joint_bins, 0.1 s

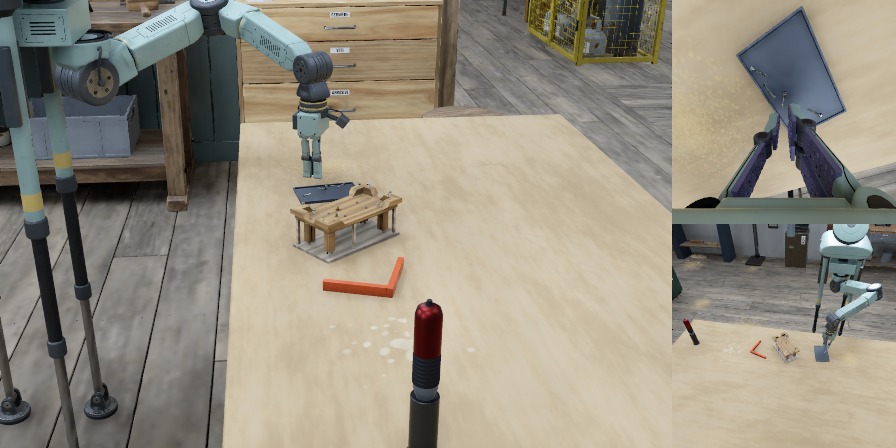R joints -43 109 103 99 72 75 -31, 742 -43 52, 0 0 -100, -35 -94 0, 10. Torso joints 612. Base. Camera 704 -1945 760, 4 91 -41, 100 -5 0

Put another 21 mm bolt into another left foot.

129 127 128 127 128 128 129 22 128 128 128 128
